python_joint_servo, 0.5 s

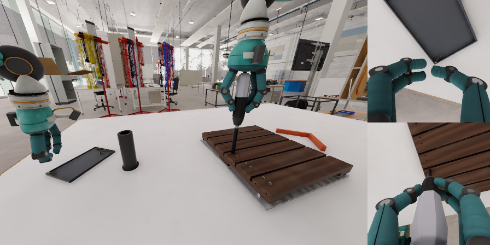R joints 111 65 -87 101 -79 80 -31, 507 -179 185, 3 1 -100, 0 -100 -1, 19, tips 0 -18 144, 12 17 146, -12 19 146. L joints 104 73 -106 95 -89 62 -106, 515 344 48, 4 11 -99, -87 -49 -9, 7, tips 0 12 129, 12 -11 131, -12 -11 130. Torso joints 437. Base. Head -4 20. Camera 196 -7 255, 94 -7 -34, -8 -100 0
right.servo_j([1.942, 1.136, -1.514, 1.768, -1.386, 1.389, -0.541])
right.gripper.move(0.019)
right.move_thumb(0.000, -0.018, 0.144)
right.move_index(0.012, 0.017, 0.146)
right.move_middle(-0.012, 0.019, 0.146)
left.servo_j([1.810, 1.275, -1.854, 1.666, -1.548, 1.082, -1.858])
left.gripper.move(0.007)
left.move_thumb(0.000, 0.012, 0.129)
left.move_index(0.012, -0.011, 0.131)
left.move_middle(-0.012, -0.011, 0.130)
torso.move(0.437)
base.move(0.000, 0.000, 0.000)
head.move(-0.076, 0.348)

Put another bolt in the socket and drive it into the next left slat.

right.servo_j([1.984, 1.150, -1.481, 1.753, -1.338, 1.451, -0.556])
right.gripper.move(0.004)
right.move_thumb(0.000, 0.008, 0.131)
right.move_index(0.012, -0.006, 0.136)
right.move_middle(-0.012, -0.004, 0.137)
left.servo_j([1.809, 1.273, -1.854, 1.665, -1.547, 1.081, -1.858])
left.gripper.move(0.006)
left.move_index(0.012, -0.012, 0.131)
left.move_middle(-0.012, -0.011, 0.131)
head.move(-0.074, 0.348)
